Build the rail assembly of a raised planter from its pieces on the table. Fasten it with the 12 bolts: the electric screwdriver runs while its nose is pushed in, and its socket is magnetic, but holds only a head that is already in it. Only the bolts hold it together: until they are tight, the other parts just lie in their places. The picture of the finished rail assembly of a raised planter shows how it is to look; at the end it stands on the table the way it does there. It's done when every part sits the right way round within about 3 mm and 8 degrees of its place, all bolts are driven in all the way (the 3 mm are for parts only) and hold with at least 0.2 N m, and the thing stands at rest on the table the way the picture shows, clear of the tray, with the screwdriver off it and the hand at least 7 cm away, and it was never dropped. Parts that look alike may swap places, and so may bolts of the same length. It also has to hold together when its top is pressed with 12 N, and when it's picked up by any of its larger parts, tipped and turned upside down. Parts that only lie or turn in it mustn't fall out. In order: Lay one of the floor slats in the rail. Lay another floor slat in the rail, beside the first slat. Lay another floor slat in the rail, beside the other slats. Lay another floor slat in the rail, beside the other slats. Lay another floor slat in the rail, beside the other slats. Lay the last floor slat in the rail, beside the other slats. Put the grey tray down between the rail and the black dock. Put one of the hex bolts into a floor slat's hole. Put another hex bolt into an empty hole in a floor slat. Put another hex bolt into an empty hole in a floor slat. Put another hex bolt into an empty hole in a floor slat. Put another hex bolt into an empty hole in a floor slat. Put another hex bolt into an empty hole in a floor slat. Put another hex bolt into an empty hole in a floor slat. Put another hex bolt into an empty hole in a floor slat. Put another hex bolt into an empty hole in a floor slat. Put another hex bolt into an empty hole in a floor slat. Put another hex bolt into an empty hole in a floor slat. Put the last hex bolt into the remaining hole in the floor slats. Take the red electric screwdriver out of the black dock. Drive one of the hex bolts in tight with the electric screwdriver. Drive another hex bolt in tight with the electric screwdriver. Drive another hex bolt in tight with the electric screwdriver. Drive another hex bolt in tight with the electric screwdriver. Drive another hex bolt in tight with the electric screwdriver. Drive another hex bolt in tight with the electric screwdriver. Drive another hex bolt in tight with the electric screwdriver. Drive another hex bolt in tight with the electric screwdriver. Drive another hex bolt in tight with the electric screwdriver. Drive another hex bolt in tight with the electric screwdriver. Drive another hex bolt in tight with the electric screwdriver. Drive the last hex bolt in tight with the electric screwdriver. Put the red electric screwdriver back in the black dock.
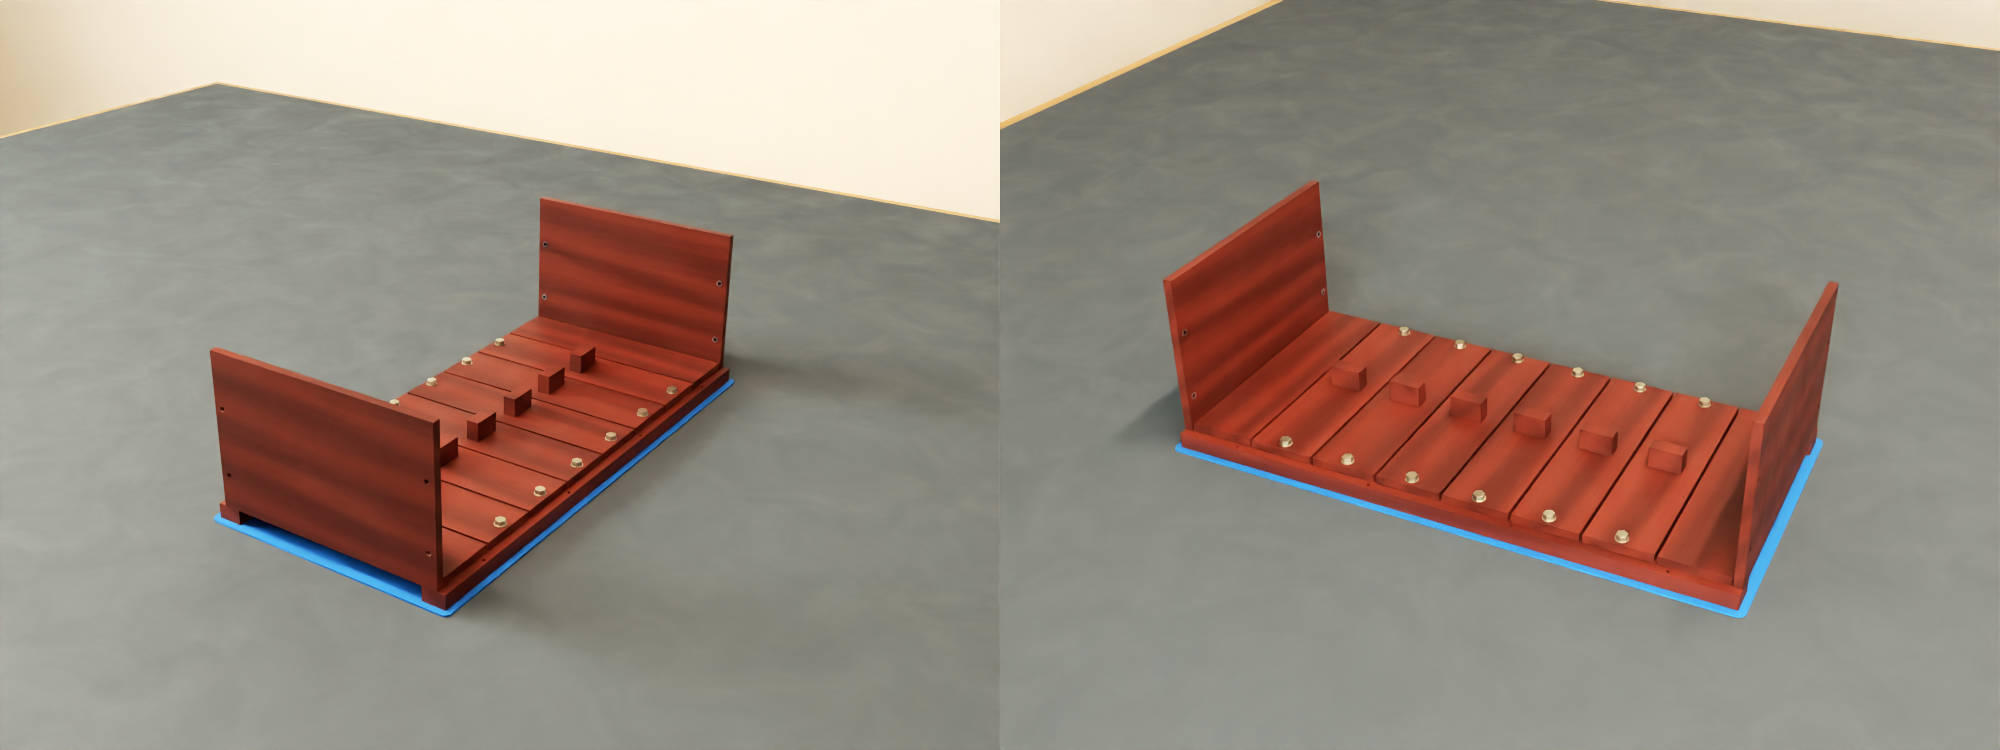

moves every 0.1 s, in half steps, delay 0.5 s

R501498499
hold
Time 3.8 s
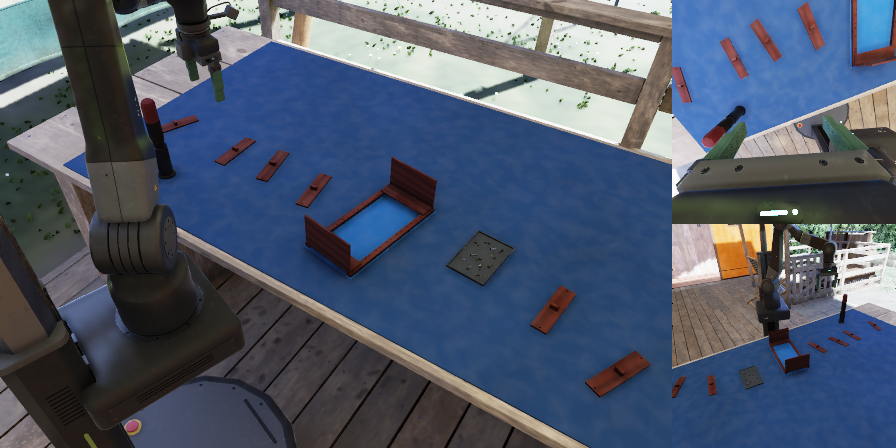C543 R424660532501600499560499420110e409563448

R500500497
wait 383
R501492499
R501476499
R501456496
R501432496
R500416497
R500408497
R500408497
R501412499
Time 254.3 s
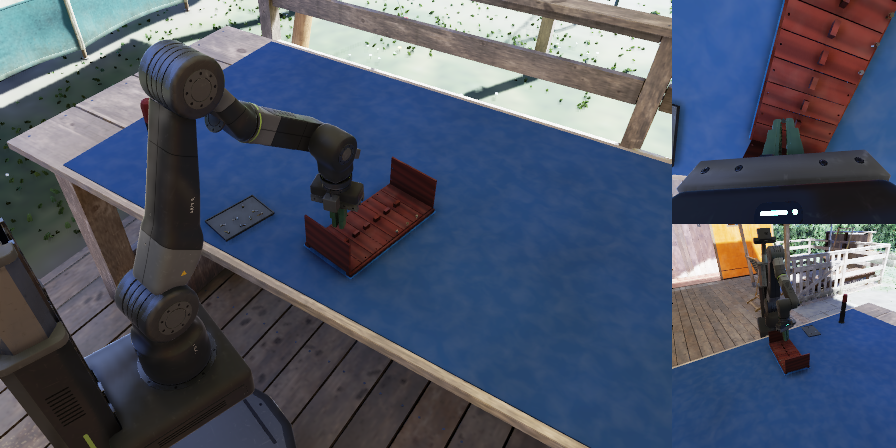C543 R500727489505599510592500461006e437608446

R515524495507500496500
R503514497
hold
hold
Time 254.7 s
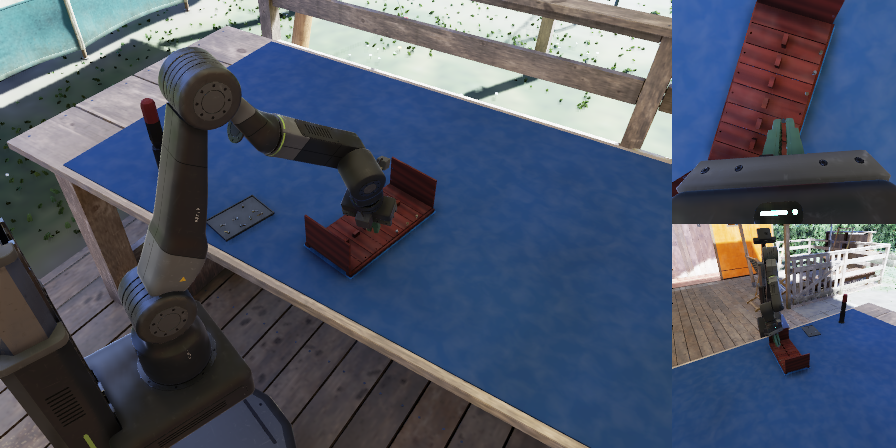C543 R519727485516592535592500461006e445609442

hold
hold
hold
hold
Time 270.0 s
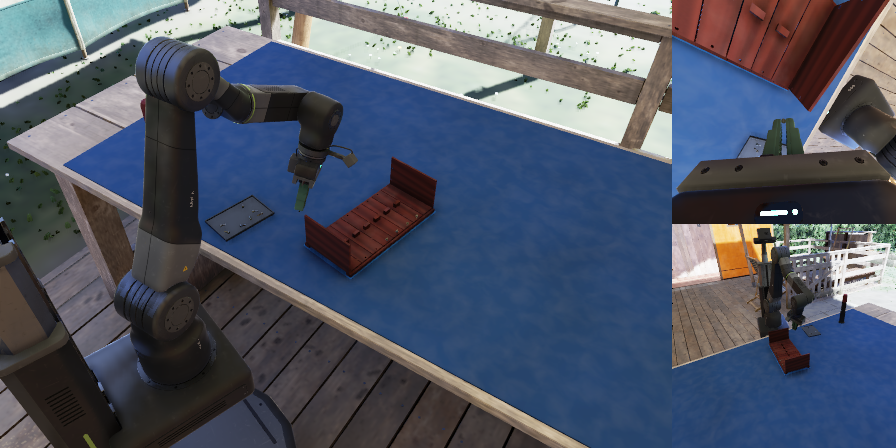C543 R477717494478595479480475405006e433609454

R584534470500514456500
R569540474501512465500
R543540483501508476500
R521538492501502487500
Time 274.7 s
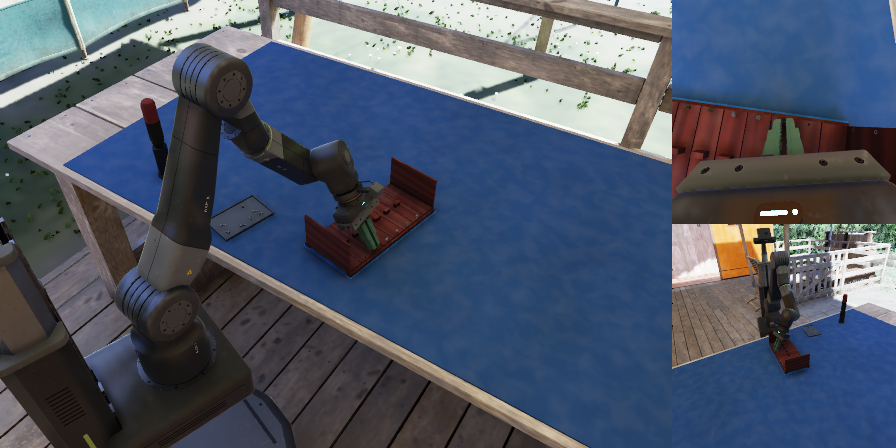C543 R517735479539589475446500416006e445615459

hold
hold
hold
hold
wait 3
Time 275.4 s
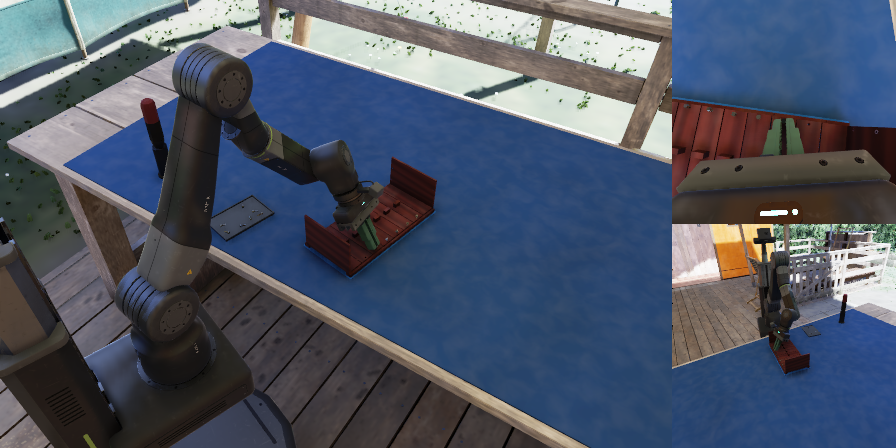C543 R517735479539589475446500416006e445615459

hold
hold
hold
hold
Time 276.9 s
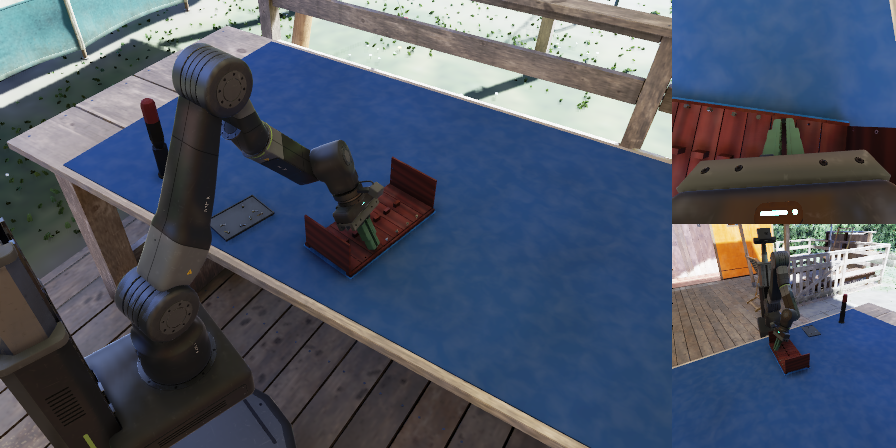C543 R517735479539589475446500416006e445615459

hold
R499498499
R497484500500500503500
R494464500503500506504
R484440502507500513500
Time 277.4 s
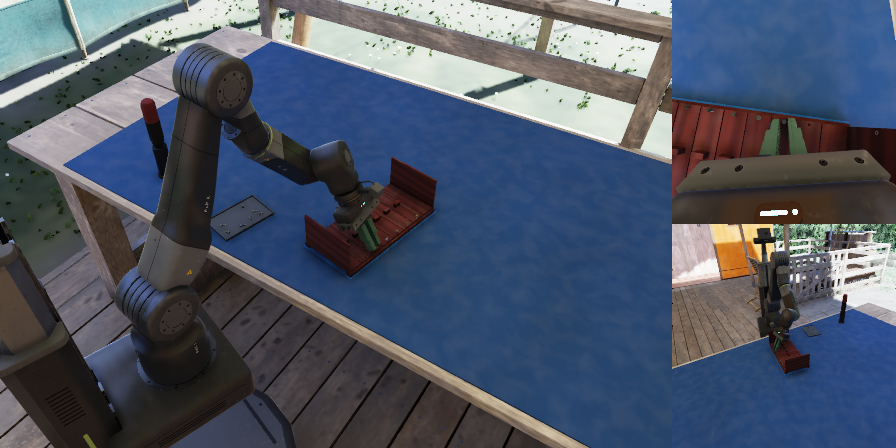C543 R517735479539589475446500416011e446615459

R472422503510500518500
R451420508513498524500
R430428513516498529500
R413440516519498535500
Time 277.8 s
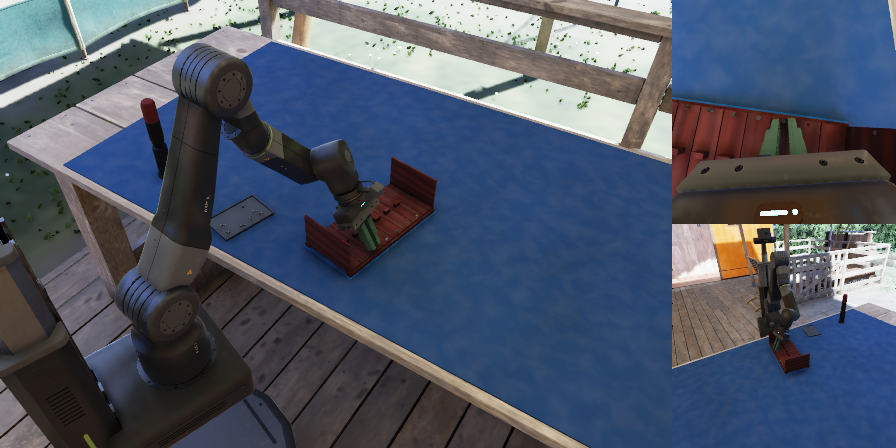C543 R517734479538589475446499416011e445614458

R401450519519498538500
R394462521519498538500
R392470521522498538500
R389480521524500539500
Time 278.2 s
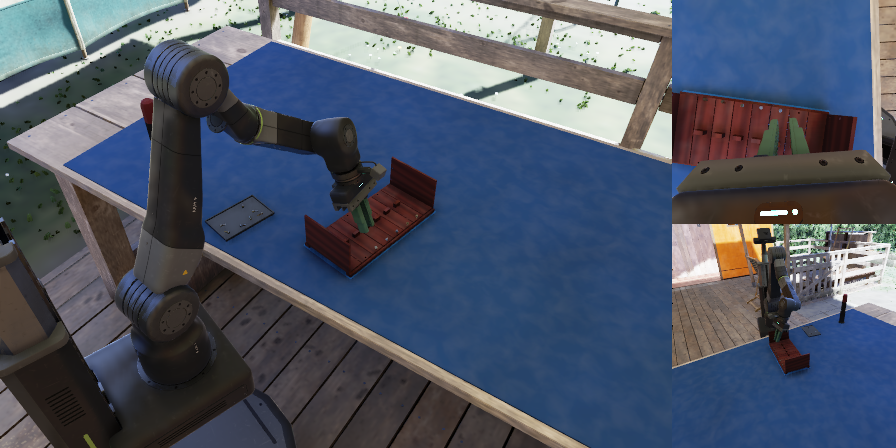C543 R511719480527595481446499416015e436608448

R387488522522498541500
R389498521522498541500
R389506521522498541500
R392516521522498538500
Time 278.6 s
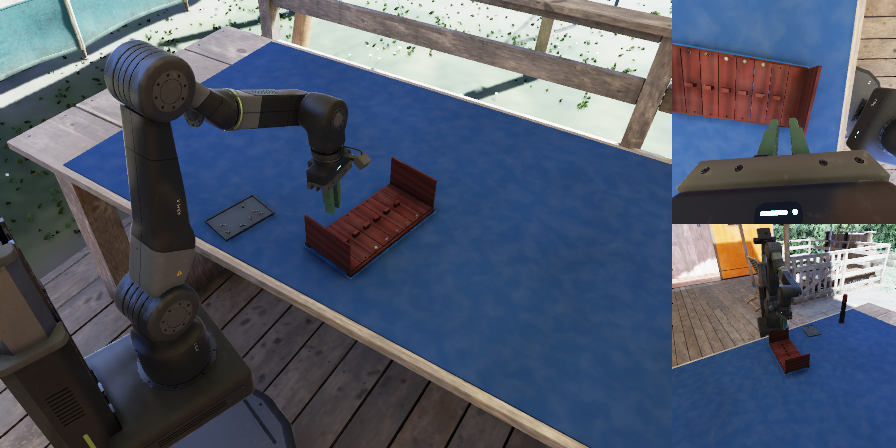C543 R491708484502600496448497415015e426604438

R394526521522500538500
R404534519521500536500
R415542516519498535500
R432550513516498529500
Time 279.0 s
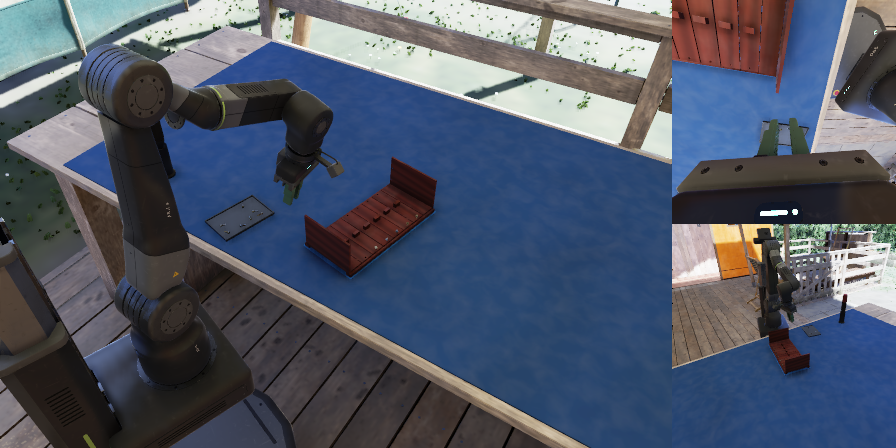C543 R467705489474596512450497413015e420602432

R448558511515500525500
R463562506512500520500
R477562503510500515500
R489552500506500511500
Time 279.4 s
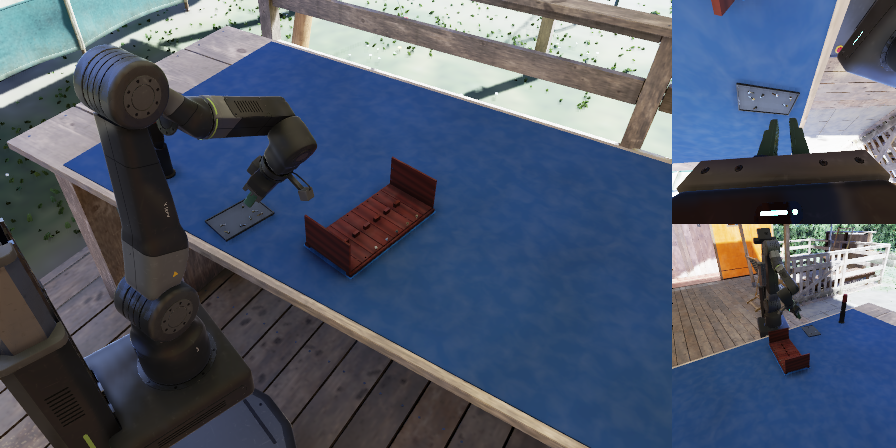C543 R444710494449582526452498412015e420602432

R496542499504500507500
R499524499
hold
R500500497
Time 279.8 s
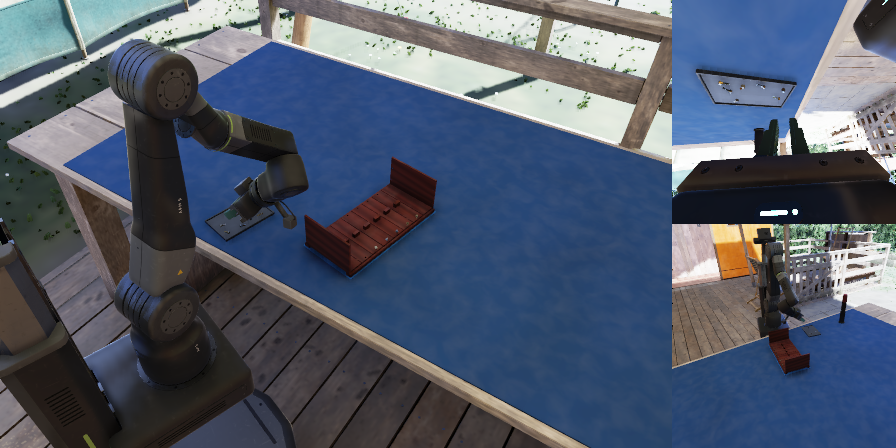C543 R432722496435568534453499412015e429605443

hold
hold
hold
hold
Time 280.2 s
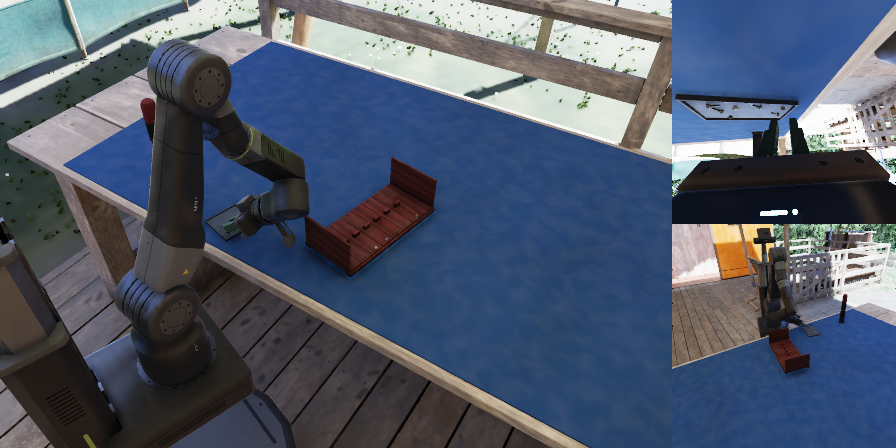C543 R431731497431562536453500411015e438610452

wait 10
R497502500500502500495
R494506503
R490512504500502503500
R490514504500504503505
R490514504
R492514503500502500500
R493514502
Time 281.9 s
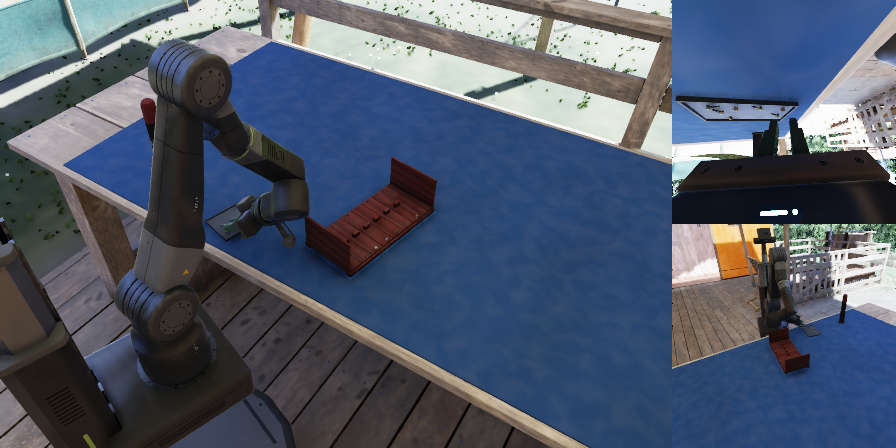C543 R431732496431562537453500412015e438610452

R494512500
R497510500
hold
R499506499500502500490
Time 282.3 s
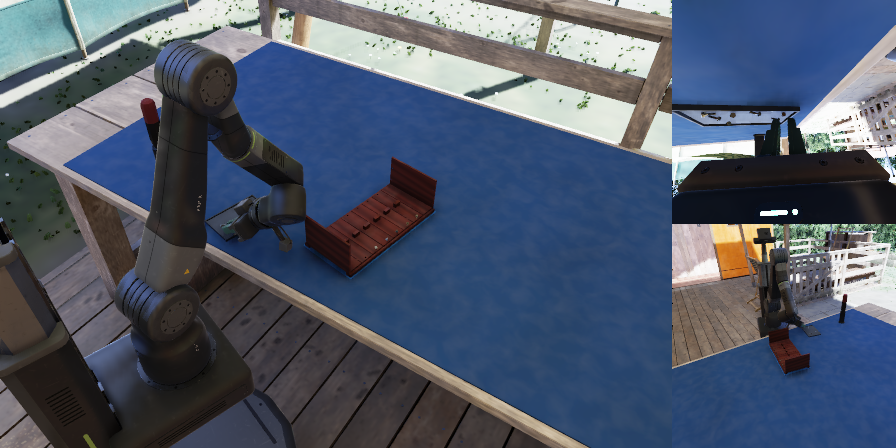C543 R429735498431561538451499413010e440611455

hold
R499506499499500499500
hold
hold
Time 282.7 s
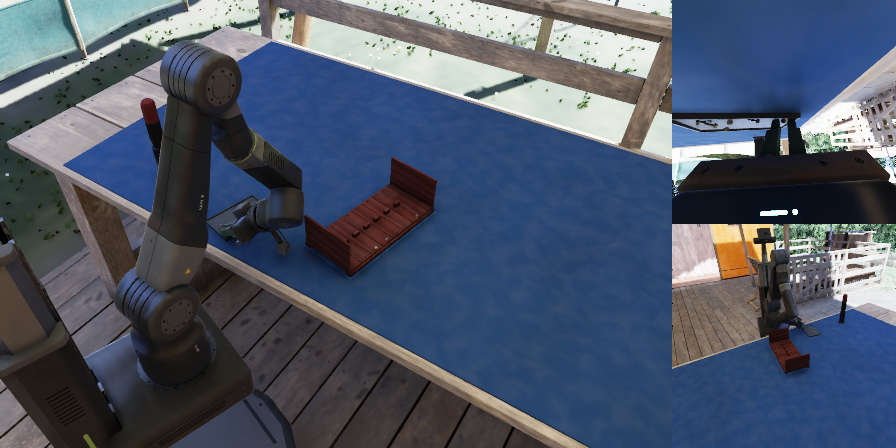C543 R428737498431561539451499413010e442613457

hold
hold
hold
hold
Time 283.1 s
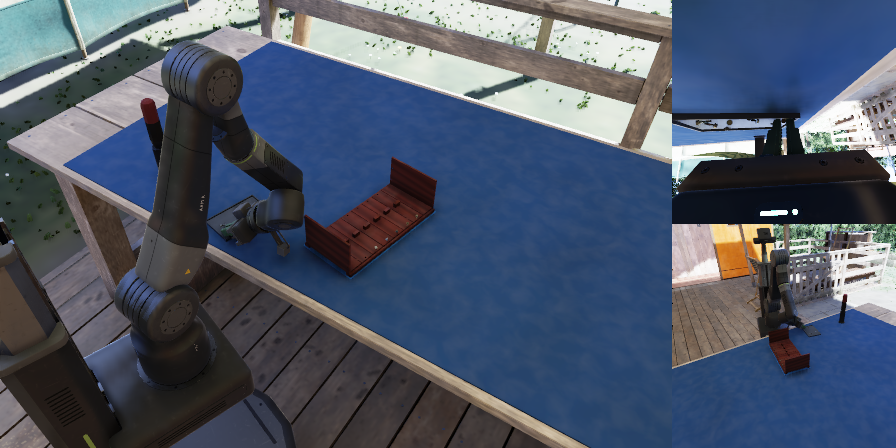C543 R428737498431560540450499413006e442613457

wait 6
R499504501
R500488500496500496500
R501468499491502495500
R511440494486504492500
R527420489480506489500
R546418483473508485500
R567428479466510481500
R584440475461512480500
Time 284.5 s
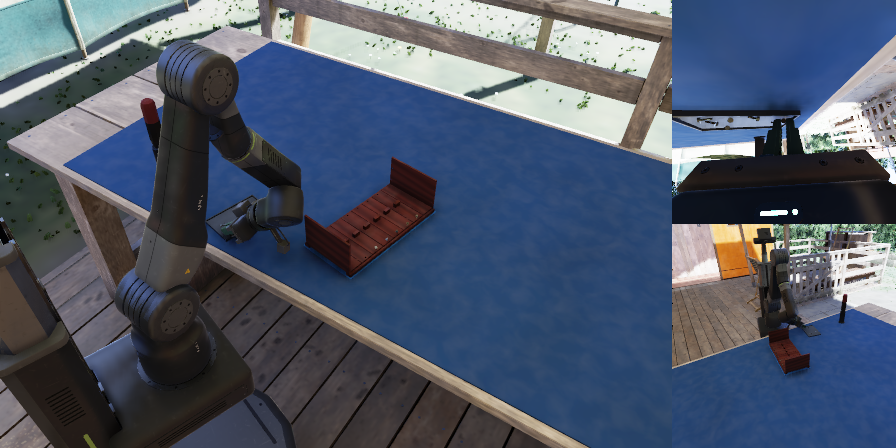C543 R428735498432563538450498413006e440612456

R593452472461512480500
R598462472461514477500
R603470471461516474500
R605480468463516473500
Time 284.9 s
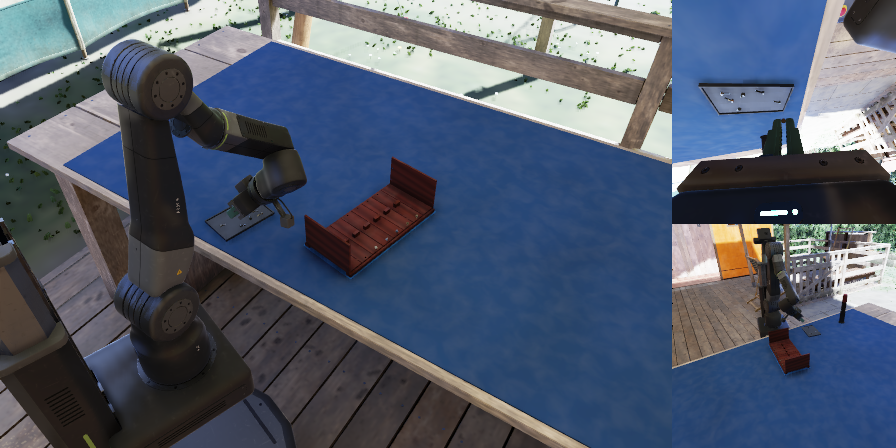C543 R436719496441575530444488418006e426604440

R608490465463516470500
R610500466462518467500
R610510466464518468500
R610520466465518467500
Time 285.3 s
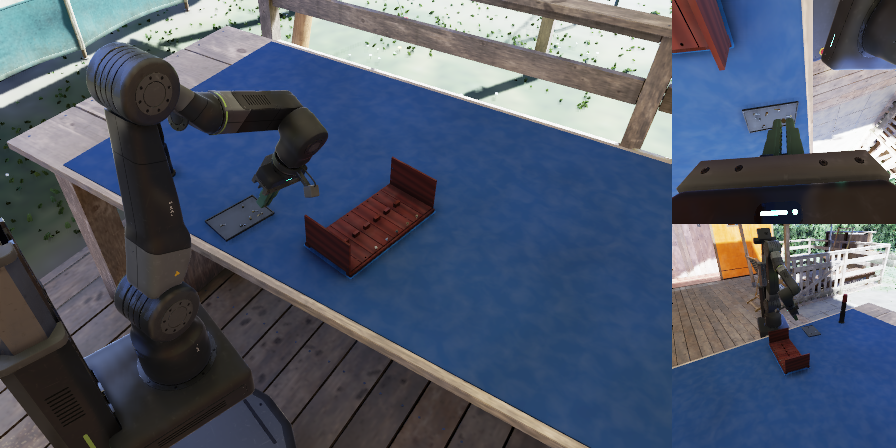C543 R456708490457589511433477429006e422603435

R608528468467518465500
R597536471471516467500
R581546473474514469500
R562554479478510474500
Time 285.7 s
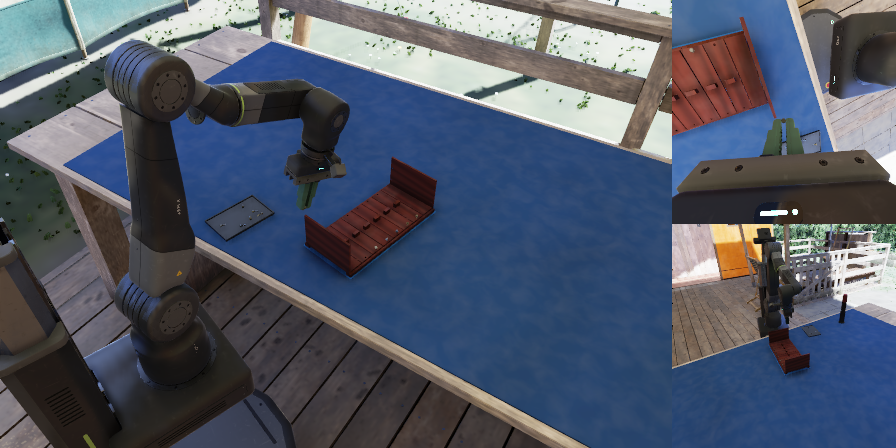C543 R480706483478597490419476446006e427604439

R543558483483508478500
R525560488488506483500
R514558491491504486500
R507550496493504490500
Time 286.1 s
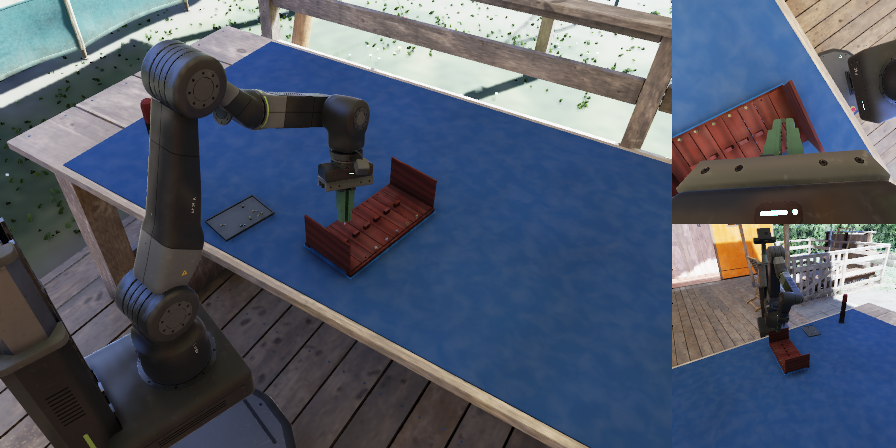C543 R502712477499595469408486462006e437608448

R503540497496502493500
R500524497
hold
hold
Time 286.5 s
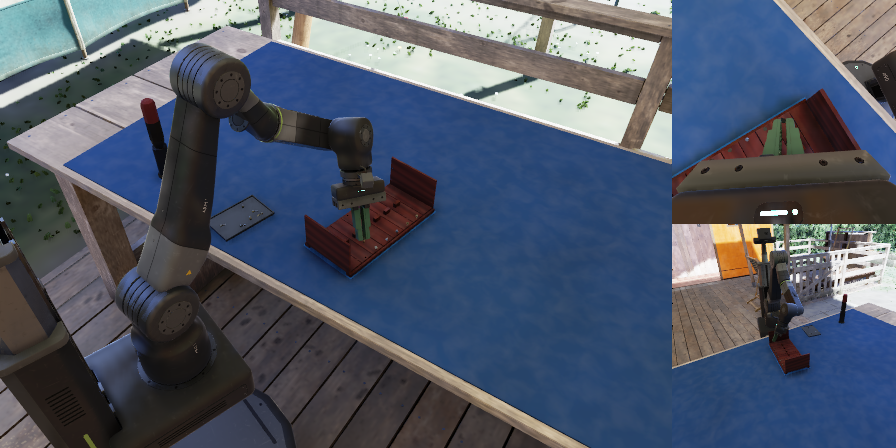C543 R511725474510590458405497469006e445614457

hold
hold
hold
hold
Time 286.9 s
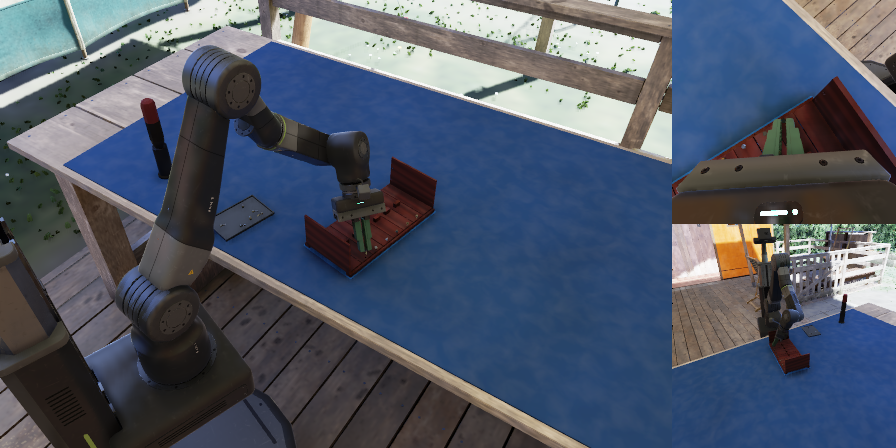C543 R512732473514588455405500470006e448617461

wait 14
R499502499
R499508499
R499510499
R499508499
R497506500
R497504500
R500502500
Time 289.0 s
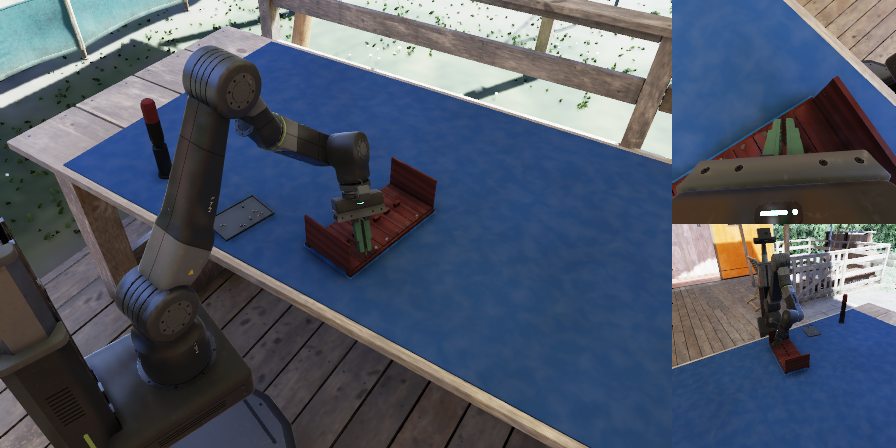C543 R512732473514589456405500470006e449617461

hold
R501502499
R501500496
hold
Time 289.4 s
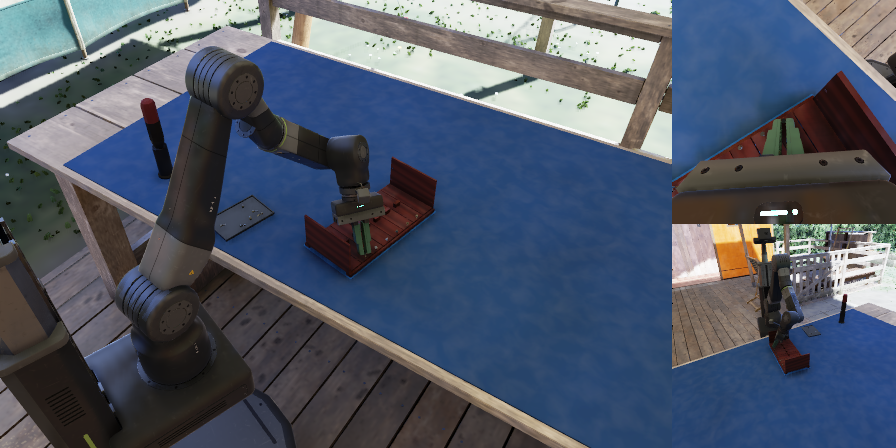C543 R511734473514588455405500470006e449618462

R498498496
R497500497
R497500500
R499500501
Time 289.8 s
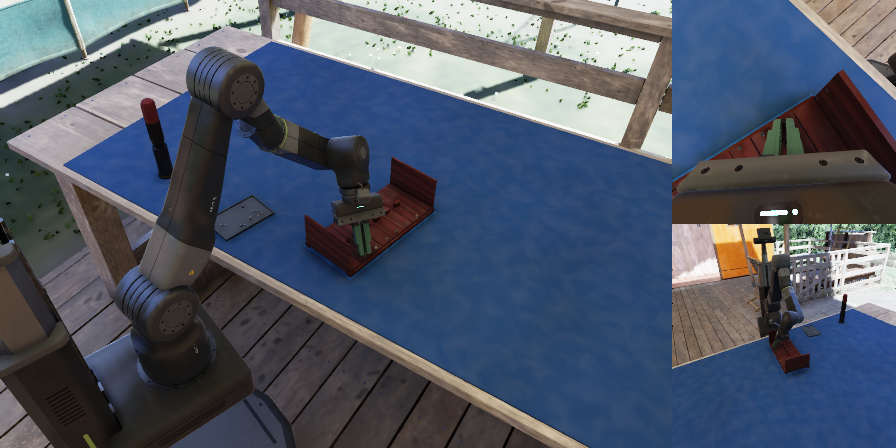C543 R511735473513588455405500470006e450618463

R500500500
hold
R500500497
hold
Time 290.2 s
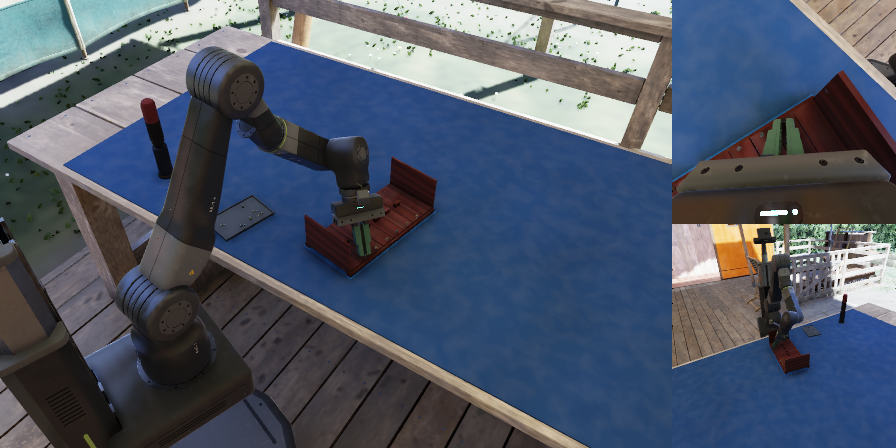C543 R511735473514589456405500470006e450618463

hold
hold
hold
hold
hold
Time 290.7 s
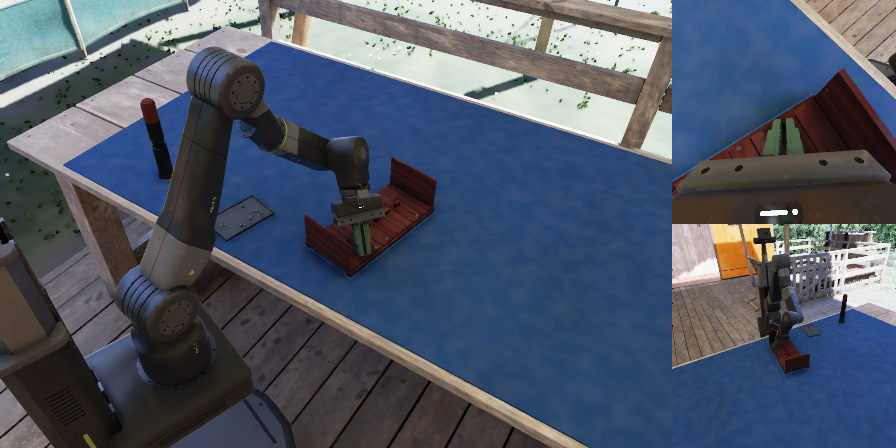C543 R511735473514589456405500470006e450618463

hold
hold
hold
hold
hold
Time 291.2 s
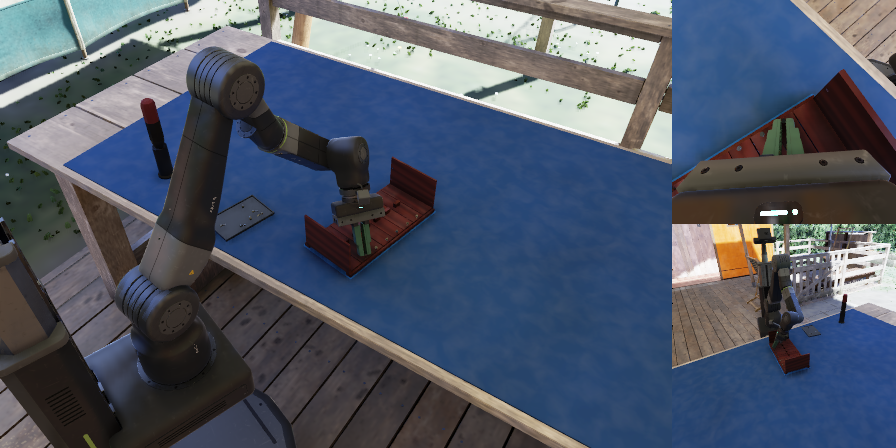C543 R511735473514589456405500470006e450618463

hold
hold
hold
hold
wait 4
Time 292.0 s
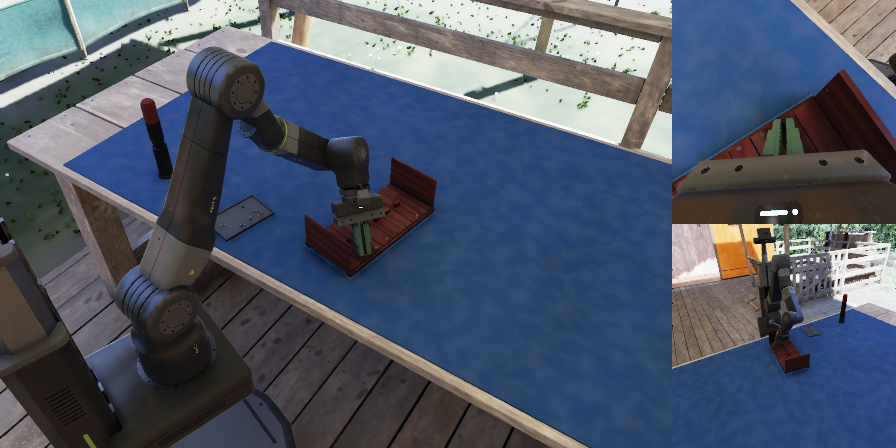C543 R511735473514589456405500470006e450618463

R499500499500500500514
R499500499500500500505
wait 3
R499486499503500500500
R497466500506500500506
R489440506513500504500
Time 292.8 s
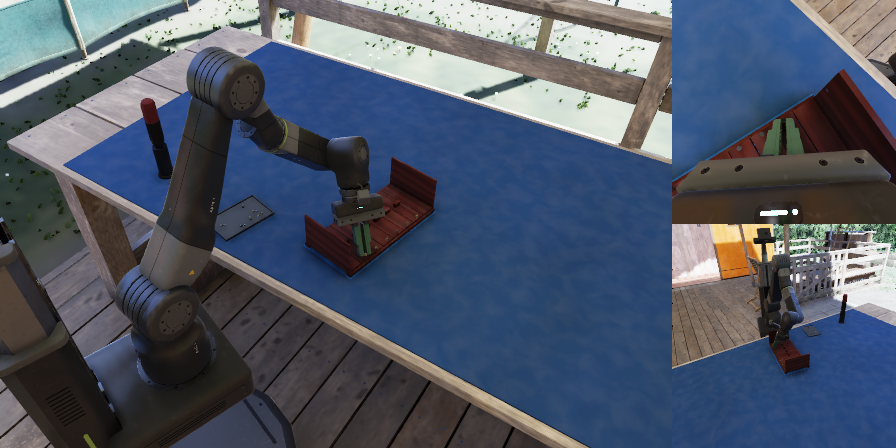C543 R511735473514589456405500470006e450618463

R476422513520500508500
R459416519529500511500
R441424530536500512500
R424436538540500513500
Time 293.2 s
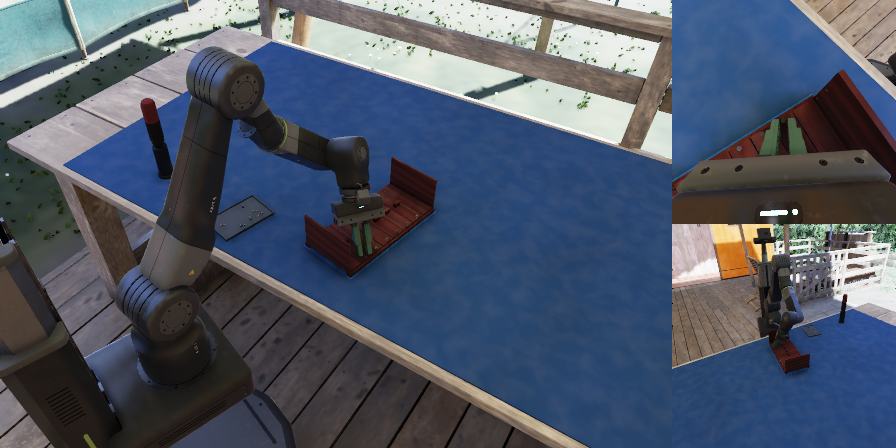C543 R511734473513589456405500470011e449618462

R412448543543500513500
R405462547546500516500
R401472549547500517500
R398484549548500516500
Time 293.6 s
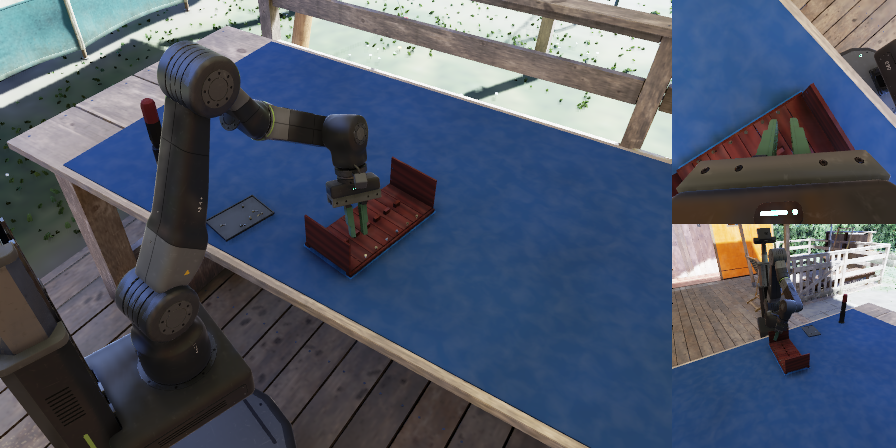C543 R506719476509595469405500470017e439610451

R395496549548500516500
R398510549548500516500
R401522549548500516500
R408532545546500516500
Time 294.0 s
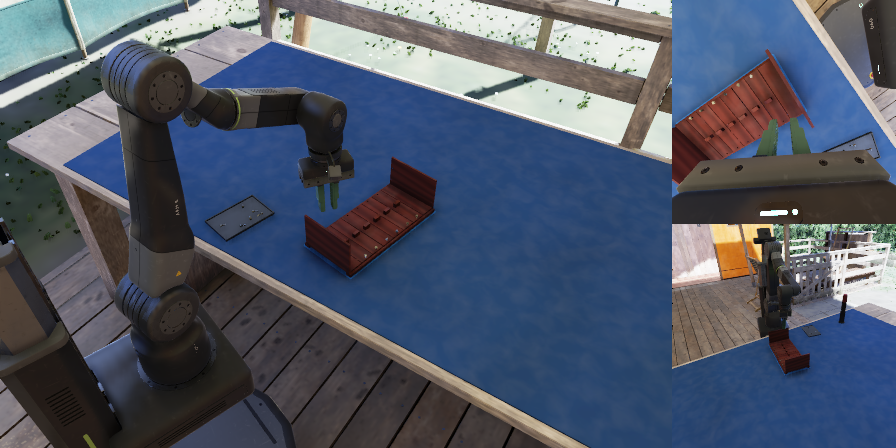C543 R488707485500600501405500470017e424603436

R417540540541500515500
R430552533537498513500
R445560525531498511500
R465564516526500508500
